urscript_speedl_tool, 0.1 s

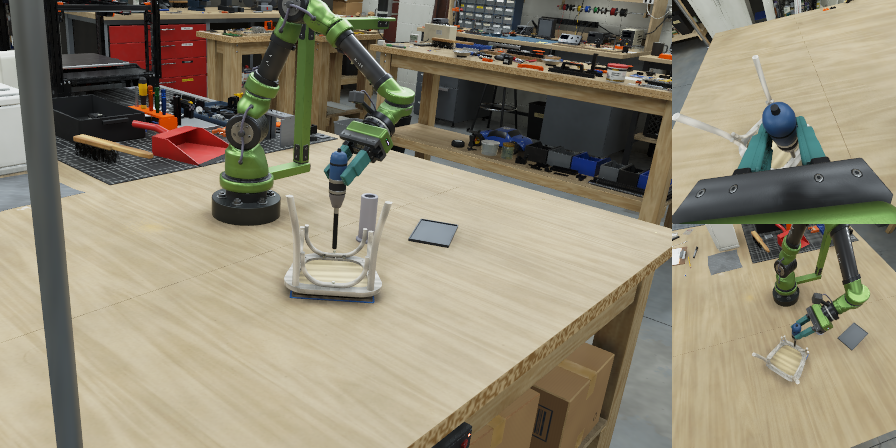R 31 391 1289, -55 59 -59, -73 0 68, 35. Camera 596, 2 36 93, 100 -6 0

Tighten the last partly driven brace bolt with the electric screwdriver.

speedl(in_tool([0.000, 0.000, 0.000, 0.00, 0.00, 0.00]), a=5)
rq_move(187)
